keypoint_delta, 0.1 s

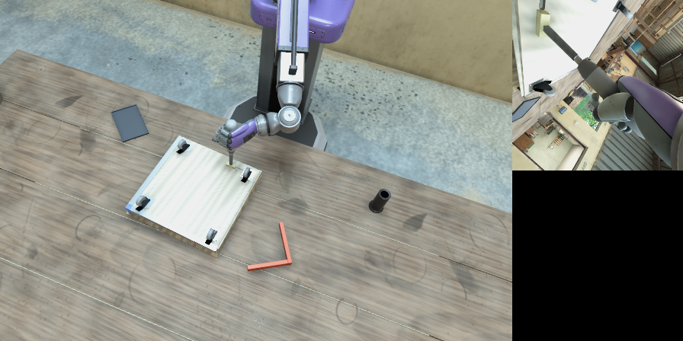R -80 913 714, -90 6 43, -42 19 -89, 0, tips 35 65 102, 19 32 75, 6 29 74, -8 26 68, -20 27 69. Base. Camera 1107, 5 85 53, 100 -5 0

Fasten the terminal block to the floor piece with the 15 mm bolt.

R503499500501496505497498497t499502499i501500498m500500501r500502484l502500482
